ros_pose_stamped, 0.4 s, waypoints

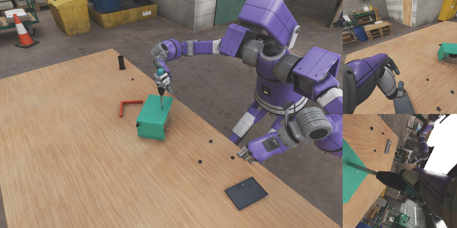R 552 -248 278, 89 30 -34, -32 95 0, 0, tips 65 96 78, 21 36 85, 5 31 77, -12 23 56. L 501 237 258, -18 -39 -90, -97 22 9, 13, tips 17 -27 106, 18 -66 108, 7 -44 74, -10 -40 66. Base. Camera 998 475 845, -45 -61 -65, -80 60 0
right_pose: {position: {x: 0.5518, y: -0.2481, z: 0.2782}, orientation: {x: -0.131, y: 0.807, z: 0.092, w: 0.569}}
right_gripper: {position: 0.0000}
right_thumb: {thumb_x: 0.0649, thumb_y: 0.0961, thumb_z: 0.0781}
right_index: {index_x: 0.0206, index_y: 0.0355, index_z: 0.0848}
right_middle: {middle_x: 0.0046, middle_y: 0.0311, middle_z: 0.0771}
right_ring: {ring_x: -0.0115, ring_y: 0.0227, ring_z: 0.0564}
left_pose: {position: {x: 0.5007, y: 0.2366, z: 0.2578}, orientation: {x: 0.617, y: -0.755, z: 0.098, w: 0.197}}
left_gripper: {position: 0.0127}
left_thumb: {thumb_x: 0.0174, thumb_y: -0.0272, thumb_z: 0.1064}
left_index: {index_x: 0.0177, index_y: -0.0659, index_z: 0.1081}
left_middle: {middle_x: 0.0066, middle_y: -0.0439, middle_z: 0.0741}
left_ring: {ring_x: -0.0101, ring_y: -0.0400, ring_z: 0.0656}
base: {forward: 0.0000, left: 0.0000, turn_left: 0.000}

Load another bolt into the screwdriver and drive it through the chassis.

right_pose: {position: {x: 0.5518, y: -0.2481, z: 0.2762}, orientation: {x: -0.128, y: 0.809, z: 0.095, w: 0.565}}
right_thumb: {thumb_x: 0.0642, thumb_y: 0.0955, thumb_z: 0.0796}
right_index: {index_x: 0.0210, index_y: 0.0353, index_z: 0.0756}
right_middle: {middle_x: 0.0048, middle_y: 0.0327, middle_z: 0.0688}
right_ring: {ring_x: -0.0112, ring_y: 0.0276, ring_z: 0.0517}
left_pose: {position: {x: 0.5013, y: 0.2364, z: 0.2575}, orientation: {x: 0.617, y: -0.755, z: 0.098, w: 0.197}}
left_gripper: {position: 0.0124}
left_thumb: {thumb_x: 0.0173, thumb_y: -0.0271, thumb_z: 0.1064}
left_index: {index_x: 0.0177, index_y: -0.0661, index_z: 0.1081}
left_middle: {middle_x: 0.0065, middle_y: -0.0442, middle_z: 0.0736}
left_ring: {ring_x: -0.0101, ring_y: -0.0403, ring_z: 0.0651}
base: {forward: 0.0000, left: 0.0001, turn_left: 0.000}
